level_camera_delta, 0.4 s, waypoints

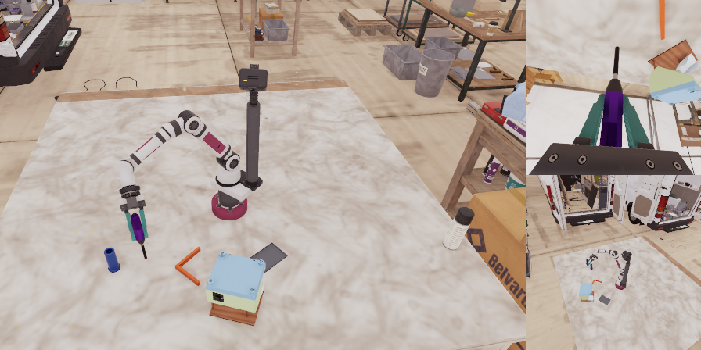R -389 1010 905, 26 68 -69, 94 -2 35, 30. Camera 1292, 2 63 78, 100 -3 0

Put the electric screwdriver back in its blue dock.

R354517562500525502470
